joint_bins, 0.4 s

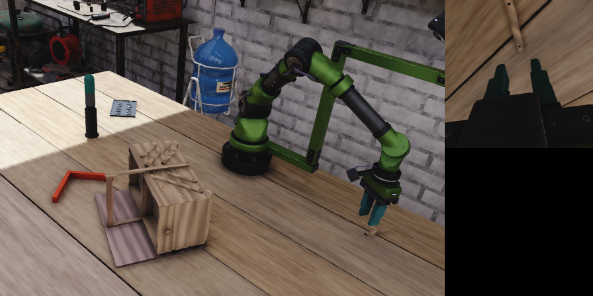R joints -53 40 41 96 -49 65 -59, 53 444 64, 0 -1 -100, 53 85 0, 32. Camera 1016 626 708, -71 -51 -49, -63 77 12

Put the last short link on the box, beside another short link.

119 148 141 113 104 139 139 86
